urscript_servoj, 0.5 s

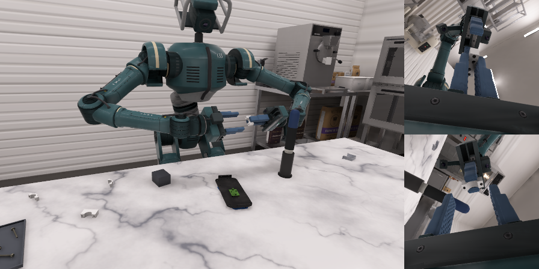R joints 48 49 -70 108 -23 34 127, 400 -3 175, 1 100 0, -71 1 70, 50. L joints 55 57 -79 107 -9 41 26, 400 57 176, -1 -100 0, 71 -1 71, 10. Torso joints 333. Base. Camera 1050 -436 373, -86 40 -31, 41 91 4
servoj([0.8361, 0.8475, -1.2257, 1.8898, -0.4065, 0.5903, 2.2244]) # right
rq_move(140) # right
servoj([0.9577, 0.9979, -1.3746, 1.8720, -0.1648, 0.7207, 0.4623]) # left
rq_move(231) # left
set_torso([0.333])
set_base([0.000, 0.000, 0.0000])

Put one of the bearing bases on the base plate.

servoj([0.8730, 0.7701, -1.2715, 1.8836, -0.4366, 0.5146, 2.2526]) # right
servoj([0.9572, 0.9976, -1.3742, 1.8714, -0.1645, 0.7212, 0.4615]) # left
rq_move(255) # left
